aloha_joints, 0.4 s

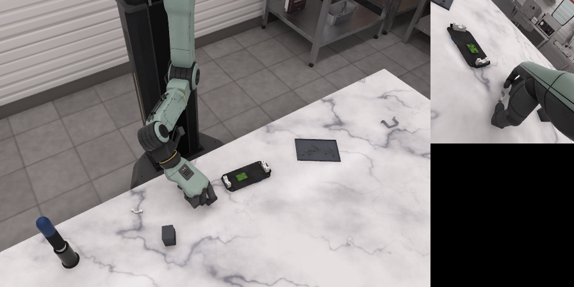R joints 43 -1 107 34 -87 -60, 462 -184 0, 3 1 -100, 93 37 3, 28, tips 22 23 128, 22 89 130, 8 52 89, -13 48 80. Torso joints 625. Camera 1016 -461 996, -55 34 -76, 53 85 0
[0.746, -0.024, 1.865, 0.597, -1.520, -1.054, 0.25, 0.022, 0.023, 0.128, 0.022, 0.089, 0.130, 0.008, 0.052, 0.089, -0.013, 0.048, 0.080, 0.625]

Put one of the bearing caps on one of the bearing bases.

[0.746, -0.026, 1.863, 0.597, -1.515, -1.058, 0.20, 0.023, 0.028, 0.128, 0.023, 0.084, 0.130, 0.007, 0.052, 0.090, -0.013, 0.048, 0.080, 0.625]
